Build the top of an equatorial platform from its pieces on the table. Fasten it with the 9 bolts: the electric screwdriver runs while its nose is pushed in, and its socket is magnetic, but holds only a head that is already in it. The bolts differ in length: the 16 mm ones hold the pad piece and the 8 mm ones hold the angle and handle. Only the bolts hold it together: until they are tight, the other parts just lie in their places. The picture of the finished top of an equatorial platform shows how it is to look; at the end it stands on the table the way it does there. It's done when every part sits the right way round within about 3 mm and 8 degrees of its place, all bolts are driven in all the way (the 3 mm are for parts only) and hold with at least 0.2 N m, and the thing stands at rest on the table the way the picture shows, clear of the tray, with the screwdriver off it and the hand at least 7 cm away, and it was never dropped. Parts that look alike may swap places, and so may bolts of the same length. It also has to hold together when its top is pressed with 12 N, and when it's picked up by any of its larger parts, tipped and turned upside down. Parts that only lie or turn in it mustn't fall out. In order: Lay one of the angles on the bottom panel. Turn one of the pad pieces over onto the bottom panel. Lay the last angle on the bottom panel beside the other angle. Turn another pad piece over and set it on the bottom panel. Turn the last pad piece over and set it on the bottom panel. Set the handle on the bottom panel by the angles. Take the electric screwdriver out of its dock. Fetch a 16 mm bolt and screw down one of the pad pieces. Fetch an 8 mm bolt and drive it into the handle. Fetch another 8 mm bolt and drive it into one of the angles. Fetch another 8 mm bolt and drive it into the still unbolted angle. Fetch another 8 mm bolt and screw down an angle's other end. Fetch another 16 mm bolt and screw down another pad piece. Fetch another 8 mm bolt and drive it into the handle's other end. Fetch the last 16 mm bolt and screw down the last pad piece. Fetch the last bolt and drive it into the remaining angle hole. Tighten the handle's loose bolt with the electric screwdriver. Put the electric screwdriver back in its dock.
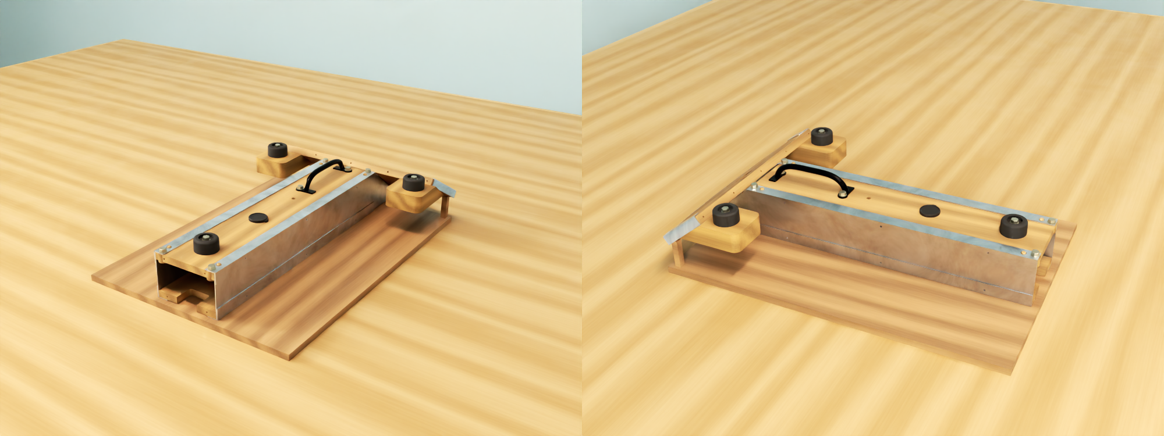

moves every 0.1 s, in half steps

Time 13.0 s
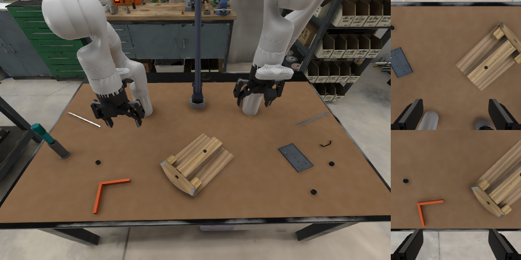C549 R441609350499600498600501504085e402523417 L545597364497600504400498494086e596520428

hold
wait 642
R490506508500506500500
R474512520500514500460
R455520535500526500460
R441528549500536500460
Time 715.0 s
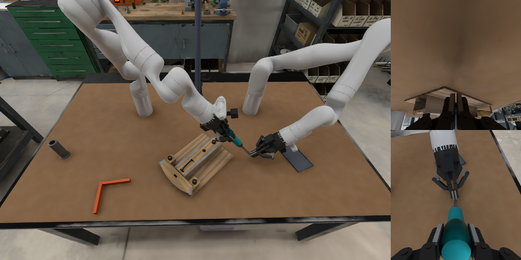C549 R536637363562578505495510401034e425535392 L572676362430571492512500401002e662563411

R506506500 Le496494498
R504504500510512500500
R502502502526534502500
R502502502536550503500
R502500504540554503500
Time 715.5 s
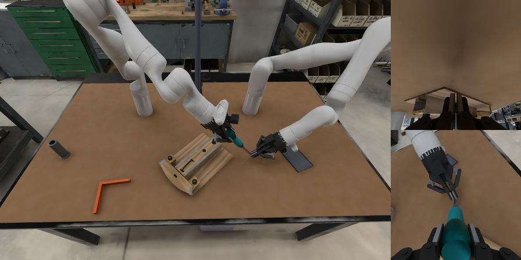C549 R537638363562578505470529409034e428534393 L572676362430571491512500401002e661562411

R500500502540554503500e535480535
R502500500538552503500 L496498500500500496500
R504500502536550505500e545482539 L498496500500500492500
R504500502538552505500e551482543 L498496500500500490500
R502502502540556503500e557484549 L498496502502502490500
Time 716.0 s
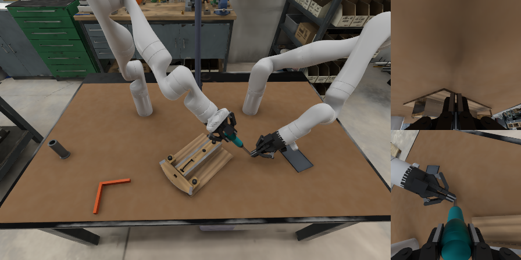C549 R537638362562579503433555450034e437529402 L572675362434575492512500401002e657558409

R502502502542556503500e561488549 L498496502502502490500
R502498500540556505500e559490549 L500496500500500492500
R504498502540554505500e559496545 L500496500500500494500
R502500502536550503500e553498539
R502500500524532504500
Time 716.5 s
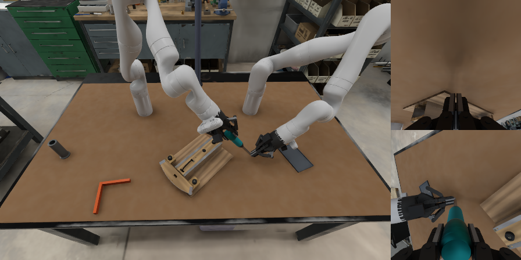C549 R536638362561579503421561507034e451527414 L572675362439579492512499401002e650552408

R502500500508512502500
hold
hold
L498498500
hold
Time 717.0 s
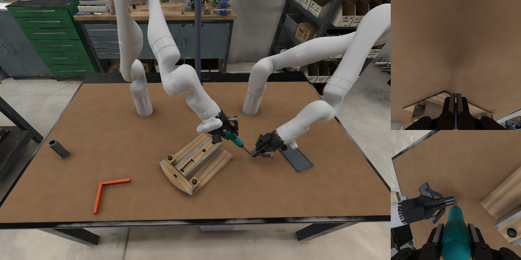C549 R537638362561580503421560510034e453528415 L572675362439579492512499401002e650552408

hold
hold
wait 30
L498500500500500502514
L498500500500500502503
R500498500 L502496500
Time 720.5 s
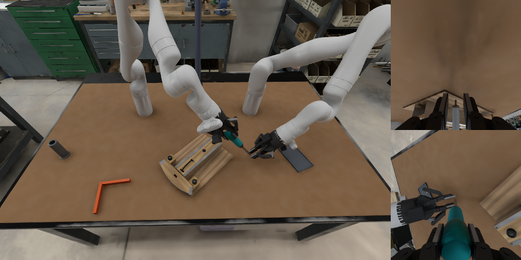C549 R537639363560580503420560510034e453528415 L571675362438578492512500401020e651553408

R488482498500502500500 L512484502
R472468494500502504500 L520468502500500496500
R458464487498500510500 L528448500500500490500
R448470485498500514500 L534432497502500482500
R444472483498500518500 L538420499504500472500
